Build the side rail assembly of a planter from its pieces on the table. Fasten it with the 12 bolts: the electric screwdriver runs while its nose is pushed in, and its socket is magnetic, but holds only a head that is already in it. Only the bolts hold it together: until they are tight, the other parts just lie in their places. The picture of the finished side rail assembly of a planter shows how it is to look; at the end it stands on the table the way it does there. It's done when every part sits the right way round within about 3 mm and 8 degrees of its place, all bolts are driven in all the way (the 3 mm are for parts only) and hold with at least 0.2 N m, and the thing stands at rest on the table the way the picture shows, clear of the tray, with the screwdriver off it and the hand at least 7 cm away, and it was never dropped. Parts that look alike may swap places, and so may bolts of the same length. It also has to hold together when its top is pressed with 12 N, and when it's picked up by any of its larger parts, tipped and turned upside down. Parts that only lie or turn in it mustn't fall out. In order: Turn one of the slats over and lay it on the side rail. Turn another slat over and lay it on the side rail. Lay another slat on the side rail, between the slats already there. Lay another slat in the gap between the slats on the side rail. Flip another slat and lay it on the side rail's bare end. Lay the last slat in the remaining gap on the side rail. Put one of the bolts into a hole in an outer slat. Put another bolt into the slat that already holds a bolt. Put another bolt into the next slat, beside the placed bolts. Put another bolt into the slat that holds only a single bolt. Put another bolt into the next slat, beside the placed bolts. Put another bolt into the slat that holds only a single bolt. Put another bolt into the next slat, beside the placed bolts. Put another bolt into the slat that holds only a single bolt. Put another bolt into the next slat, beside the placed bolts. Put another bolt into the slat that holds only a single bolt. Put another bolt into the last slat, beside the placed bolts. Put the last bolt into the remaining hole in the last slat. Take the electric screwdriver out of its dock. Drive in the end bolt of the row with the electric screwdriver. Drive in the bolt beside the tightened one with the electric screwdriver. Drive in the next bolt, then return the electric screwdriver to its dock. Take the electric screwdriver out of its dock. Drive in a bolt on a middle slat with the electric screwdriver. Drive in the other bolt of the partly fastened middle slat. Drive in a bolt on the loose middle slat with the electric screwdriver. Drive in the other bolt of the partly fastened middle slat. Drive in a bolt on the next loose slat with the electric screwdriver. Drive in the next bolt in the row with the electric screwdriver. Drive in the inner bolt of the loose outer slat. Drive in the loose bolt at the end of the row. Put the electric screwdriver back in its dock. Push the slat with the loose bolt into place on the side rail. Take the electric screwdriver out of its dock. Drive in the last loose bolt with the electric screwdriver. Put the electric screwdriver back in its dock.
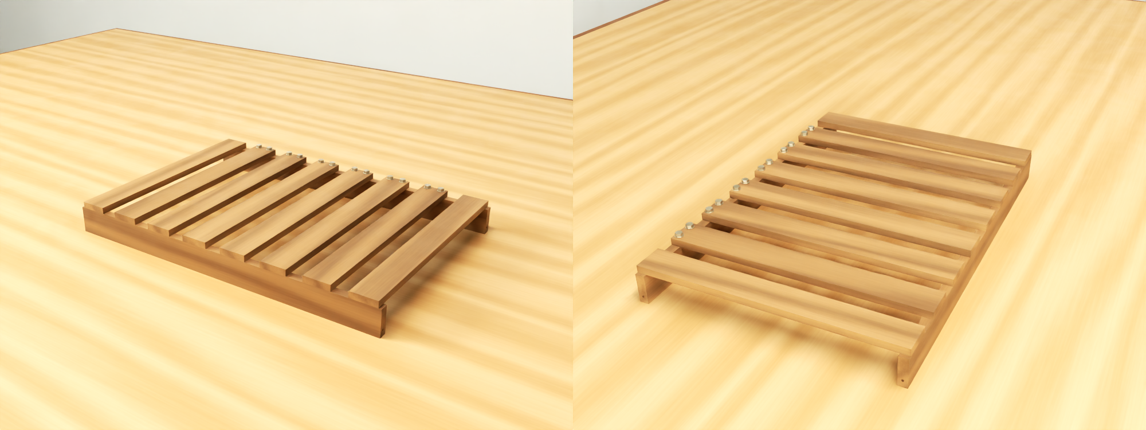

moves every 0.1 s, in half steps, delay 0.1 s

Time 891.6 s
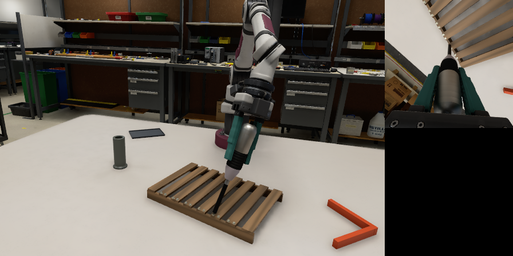C518 R529566395475593472590532529036

R479464516500510497500
R461464535500518494500
R443464550500526494500
R429466559500530494500
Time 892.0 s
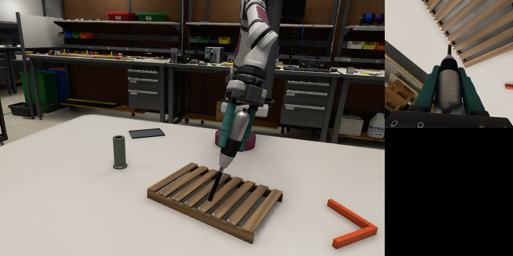C518 R522559400476594474594529519036

R423470562500534492500
R422476563500536492500
R422480566500536492500
R422482569498534493500
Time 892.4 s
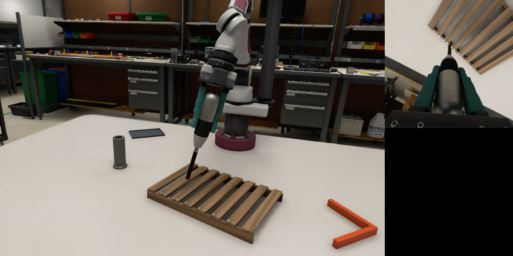C518 R503552415477595480597521491036

R422482569498534493500
R425480566500536492500
R426480565498536493500
R426480565498536493500
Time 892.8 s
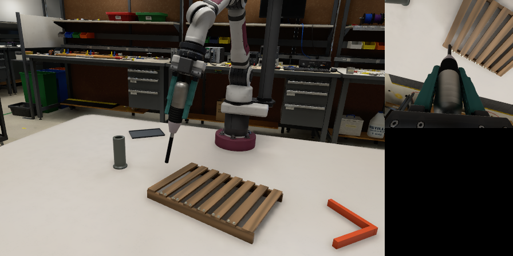C518 R489549428479596484594516469036

R425480566498536493500
R425484569498536493500
R423488570497536494500
R422490569497536494500
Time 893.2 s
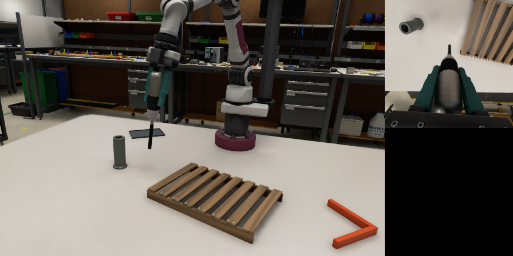C518 R472545443481597487583509445036

R422492569498536493500
R423494568497536494500
R429496562499534496500
R436498555499532496500
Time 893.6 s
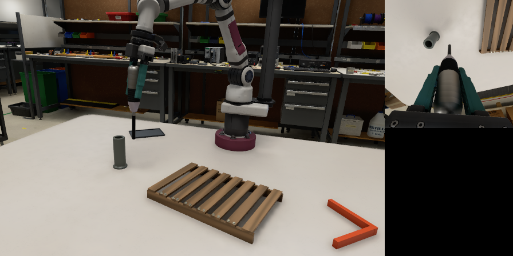C518 R454544459483598490563503423036

R447502543497526497500
R458510532497520497500
R472526520499512499500
R485546510500506500500
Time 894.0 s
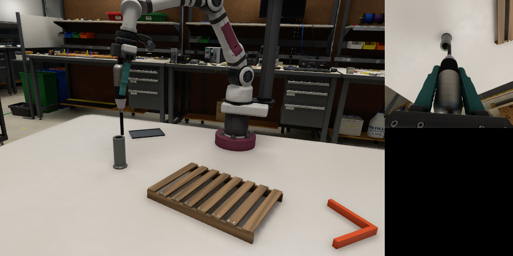C518 R445546466485598490552499414036

R494560503
R497568500
R500564500
R503550500
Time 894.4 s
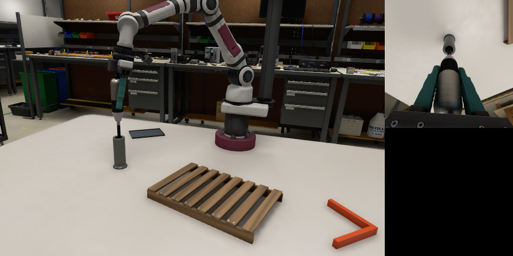C518 R443560467484598490550500413036

R503534500
R501522499
R499512499
hold
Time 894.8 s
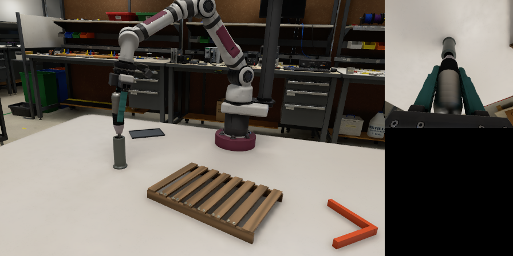C518 R443568467484598490550500414036

hold
hold
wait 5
R500502503
R501506504
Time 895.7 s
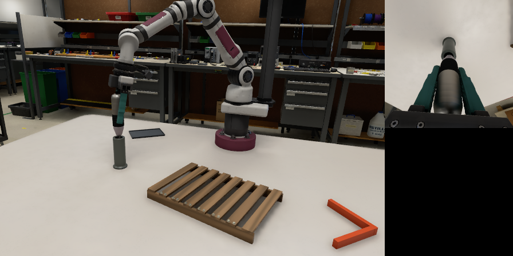C518 R443568467484598490550500414036

R501508504
R500506503
R499508501
R499508501
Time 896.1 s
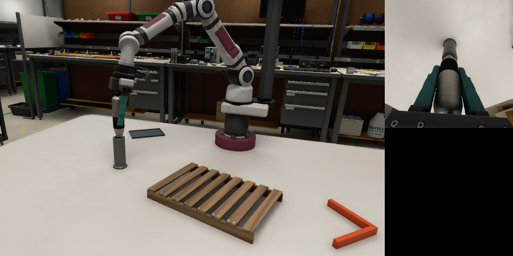C518 R443571468484598490550499414036

R500508500
R501510501
hold
hold
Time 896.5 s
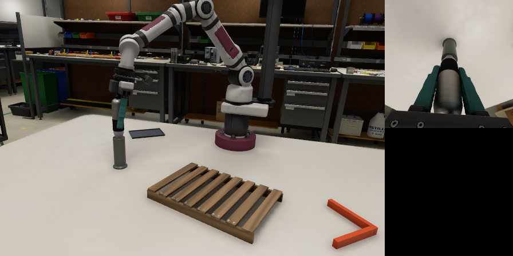C518 R443572467484598489550499414036

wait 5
R501504504503500500524
hold
hold
hold
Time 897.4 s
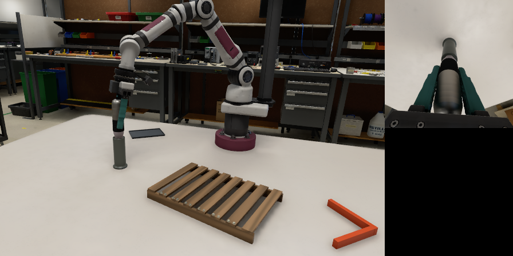C518 R443572467483598489550499414036

hold
hold
hold
hold
